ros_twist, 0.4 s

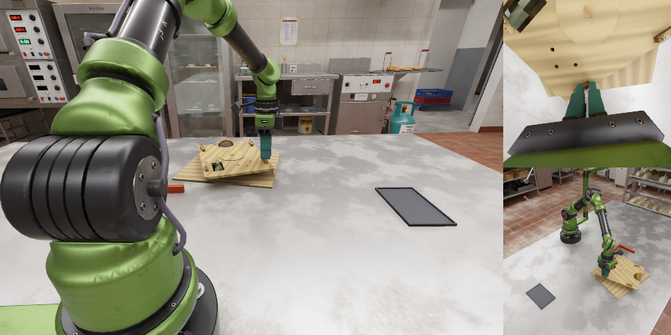R 465 -182 58, 0 0 -100, 98 -20 0, 11. Camera -174 -122 314, 90 -2 -43, -3 -100 -1

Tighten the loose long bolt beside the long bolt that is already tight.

twist: {linear: {x: 0.004, y: 0.001, z: 0.002}, angular: {x: 0.00, y: 0.00, z: 0.26}}
gripper: {position: 0.011}
